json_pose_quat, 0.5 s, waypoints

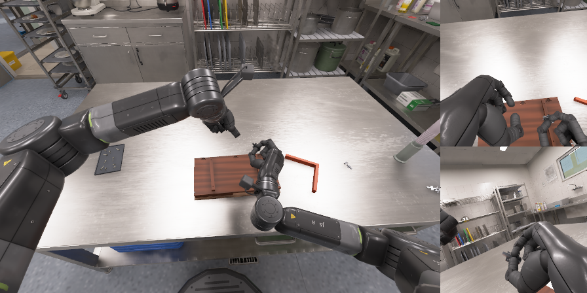R 488 -151 165, 91 27 -32, 40 -77 50, 0, tips 18 37 105, 19 52 107, 6 44 65, -10 42 58, -21 41 53. L 489 -75 230, -8 -50 -86, -94 -26 24, 4, tips 18 -33 107, 18 -61 108, 6 -44 74, -10 -40 66, -21 -39 59. Base. Camera 100 -6 603, 67 -4 -74, -6 -100 0
{"right": {"position": [0.488, -0.151, 0.165], "rotation": [0.079, 0.741, 0.331, 0.579], "gripper": 0.000, "thumb": [0.018, 0.037, 0.105], "index": [0.019, 0.052, 0.107], "middle": [0.006, 0.044, 0.065], "ring": [-0.010, 0.042, 0.058], "little": [-0.021, 0.041, 0.053]}, "left": {"position": [0.489, -0.075, 0.230], "rotation": [0.234, 0.784, -0.563, 0.116], "gripper": 0.004, "thumb": [0.018, -0.033, 0.107], "index": [0.018, -0.061, 0.108], "middle": [0.006, -0.044, 0.074], "ring": [-0.010, -0.040, 0.066], "little": [-0.021, -0.039, 0.059]}, "base": [0.000, 0.000, 0.000]}

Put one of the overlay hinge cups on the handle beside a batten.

{"right": {"position": [0.489, -0.111, 0.171], "rotation": [0.059, 0.741, 0.281, 0.607], "thumb": [0.018, 0.039, 0.105], "index": [0.020, 0.048, 0.106], "middle": [0.006, 0.045, 0.065], "ring": [-0.010, 0.042, 0.059]}, "left": {"position": [0.486, -0.085, 0.202], "rotation": [0.253, 0.808, -0.521, 0.106], "thumb": [0.018, -0.032, 0.106]}}
